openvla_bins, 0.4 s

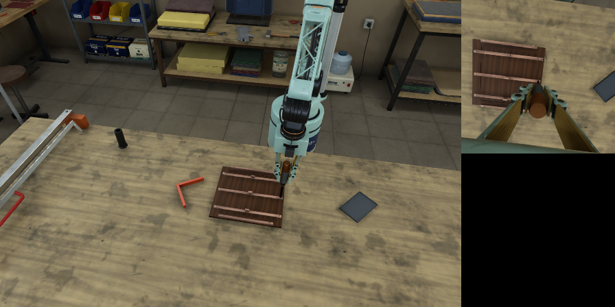R 223 93 1270, 0 71 70, 98 14 -14, 30. Base. Camera 1120, 0 -71 -70

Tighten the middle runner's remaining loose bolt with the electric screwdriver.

128 129 129 128 128 128 0 128 128 128
